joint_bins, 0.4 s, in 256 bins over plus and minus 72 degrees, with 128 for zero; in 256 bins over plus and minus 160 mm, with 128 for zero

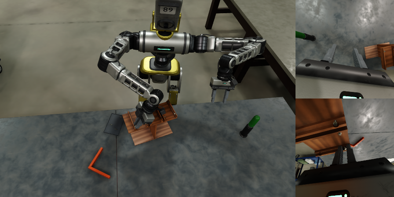R joints 107 15 -112 82 -93 92 -49, 524 -129 973, 20 -41 -89, 92 40 2, 13. L joints 134 74 -115 127 -90 81 52, 408 291 1063, 42 0 -91, 0 -100 0, 50. Torso joints 394. Base. Camera 1067 -77 1880, -62 0 -78, -4 100 3

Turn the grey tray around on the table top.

132 131 130 131 130 131 130 30 128 128 128 128 128 128 128 116 128 128 128 128
